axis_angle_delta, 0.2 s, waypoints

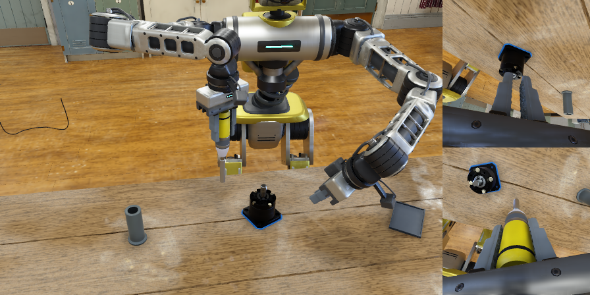R 381 -164 1030, -1 0 -100, 58 -82 -1, 34. L 485 49 921, -42 -40 -81, 70 -71 -1, 12. Base. Camera 1177 -194 1535, -82 3 -57, 3 100 0

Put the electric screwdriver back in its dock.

right position: 1.6 -5.1 0.2; rotation: -0.97 -0.23 0.00 0.2; gripper: 2.4
left position: 0.0 0.0 0.0
